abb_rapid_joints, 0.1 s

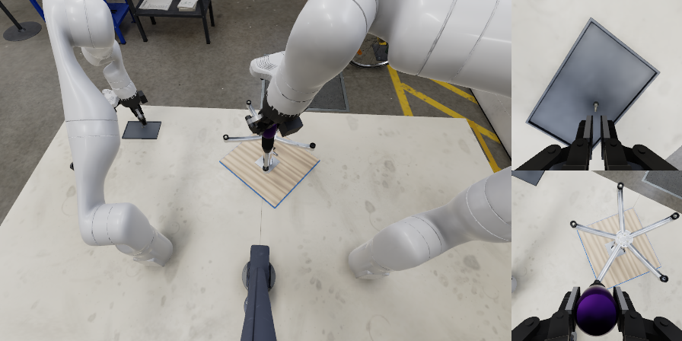R joints 26 -3 -38 98 11 66 142, 276 -7 1149, 33 19 -93, 47 -88 -2, 36. L joints -7 51 24 82 -23 52 -91, 581 522 806, 0 0 -100, 79 61 0, 8. Camera -93 4 1570, 51 3 -86, 6 -100 0
T_ROB_R: MoveAbsJ [25.5,-3.1,-37.6,98.1,11.0,65.9,141.7], vmax, fine, tool0;
T_ROB_R: g_MoveTo 36.2;
T_ROB_L: MoveAbsJ [-7.2,50.6,23.7,82.2,-23.0,52.1,-90.6], vmax, fine, tool0;
T_ROB_L: g_MoveTo 8.2;

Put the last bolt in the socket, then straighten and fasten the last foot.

T_ROB_R: MoveAbsJ [25.5,-3.1,-37.6,98.3,11.1,65.6,141.7], vmax, fine, tool0;
T_ROB_R: g_MoveTo 26.8;
T_ROB_L: g_MoveTo 9.1;
